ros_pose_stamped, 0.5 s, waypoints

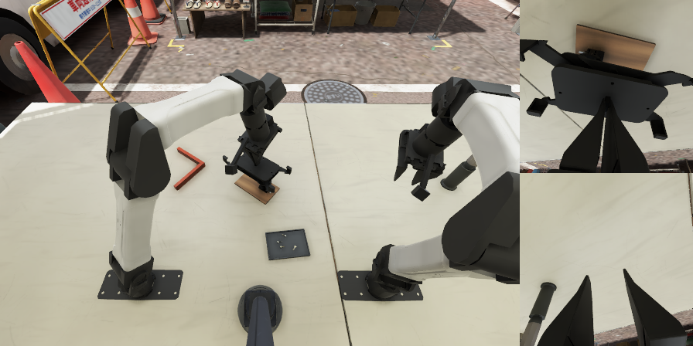R 274 -370 160, 24 -8 -97, 31 95 0, 40. L 365 12 124, 20 -19 -96, 61 79 -3, 4. Camera -85 0 639, 62 0 -78, 0 -100 0
right_pose: {position: {x: 0.2742, y: -0.3702, z: 0.1602}, orientation: {x: 0.157, y: 0.979, z: -0.021, w: 0.125}}
right_gripper: {position: 0.0403}
left_pose: {position: {x: 0.3645, y: 0.0124, z: 0.1241}, orientation: {x: 0.317, y: 0.938, z: -0.060, w: 0.128}}
left_gripper: {position: 0.0043}

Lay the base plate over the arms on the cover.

right_pose: {position: {x: 0.2744, y: -0.3699, z: 0.1599}, orientation: {x: 0.157, y: 0.980, z: -0.021, w: 0.125}}
left_pose: {position: {x: 0.3629, y: 0.0133, z: 0.1194}, orientation: {x: 0.316, y: 0.938, z: -0.059, w: 0.128}}
left_gripper: {position: 0.0000}
